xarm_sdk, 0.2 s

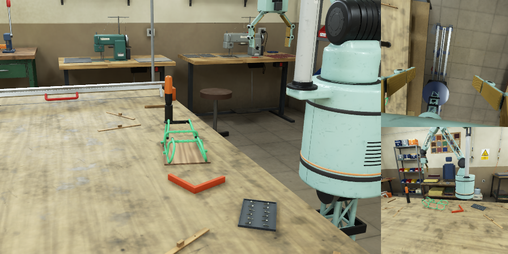R 681 -67 356, -2 0 -100, 0 -100 0, 176. Base. Camera -1010 883 547, 91 -30 -30, -31 -95 1
arm.set_servo_cartesian([681.4, -67.2, 355.7, 180.0, 1.0, 0.0])
arm.set_gripper_position(850)
base.move(0.0, 0.0, 0.0)

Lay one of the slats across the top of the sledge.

arm.set_servo_cartesian([680.3, -66.8, 356.3, 180.0, 0.5, 0.0])
base.move(-1.8, -0.1, 0.6)
